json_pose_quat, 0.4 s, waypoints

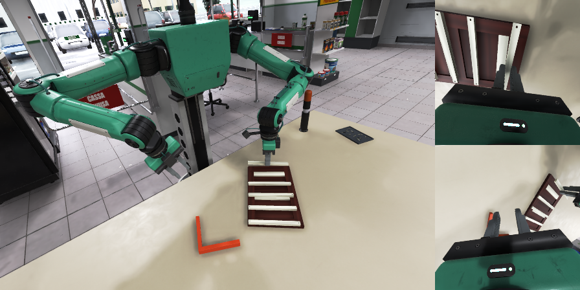R 482 -356 190, 1 42 -91, 0 91 42, 33. L 543 3 66, 1 -3 -100, -70 71 -3, 11. Base. Camera 1031 -543 643, -71 44 -55, 59 80 -11
{"right": {"position": [0.482, -0.356, 0.190], "rotation": [0.002, 0.002, 0.977, 0.214], "gripper": 0.033}, "left": {"position": [0.543, 0.003, 0.066], "rotation": [0.001, 0.379, -0.925, 0.015], "gripper": 0.011}, "base": [0.000, 0.000, 0.000]}

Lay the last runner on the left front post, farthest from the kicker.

{"right": {"position": [0.482, -0.358, 0.189], "rotation": [0.002, 0.002, 0.977, 0.211]}, "left": {"position": [0.543, 0.003, 0.034], "rotation": [-0.005, 0.403, -0.915, 0.001], "gripper": 0.000}}
